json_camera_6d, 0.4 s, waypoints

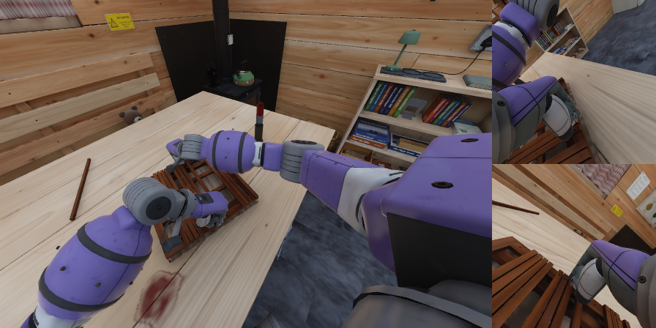R -268 -9 650, -21 52 83, -67 -69 26, 0, tips 21 44 80, 17 48 125, 6 44 75, -10 40 66. L -81 168 469, -1 71 71, -81 41 -42, 0, tips 21 -44 80, 17 -48 125, 6 -44 74, -10 -40 66. Base. Head -37 45. Camera 500, 0 -70 -71
{"right": {"position": [-0.268, -0.009, 0.650], "rotation": [-0.709, 0.503, -0.494, -0.672, -0.693, 0.260], "gripper": 0.000, "thumb": [0.021, 0.044, 0.080], "index": [0.017, 0.048, 0.125], "middle": [0.006, 0.044, 0.075], "ring": [-0.010, 0.040, 0.066]}, "left": {"position": [-0.081, 0.168, 0.469], "rotation": [0.585, 0.577, -0.570, -0.811, 0.410, -0.417], "gripper": 0.000, "thumb": [0.021, -0.044, 0.080], "index": [0.017, -0.048, 0.125], "middle": [0.006, -0.044, 0.074], "ring": [-0.010, -0.040, 0.066]}, "base": [0.000, 0.000, 0.000], "head": [-0.644, 0.789]}

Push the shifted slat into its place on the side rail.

{"right": {"position": [-0.268, -0.009, 0.649], "rotation": [-0.709, 0.503, -0.494, -0.672, -0.693, 0.260], "gripper": 0.000, "thumb": [0.021, 0.044, 0.081], "index": [0.017, 0.047, 0.124], "middle": [0.006, 0.043, 0.075], "ring": [-0.010, 0.040, 0.066]}, "left": {"position": [-0.081, 0.166, 0.469], "rotation": [0.586, 0.577, -0.569, -0.810, 0.411, -0.418], "gripper": 0.000, "thumb": [0.021, -0.044, 0.080], "index": [0.018, -0.046, 0.124], "middle": [0.006, -0.044, 0.074], "ring": [-0.010, -0.041, 0.066]}, "base": [0.000, 0.000, 0.000], "head": [-0.643, 0.789]}
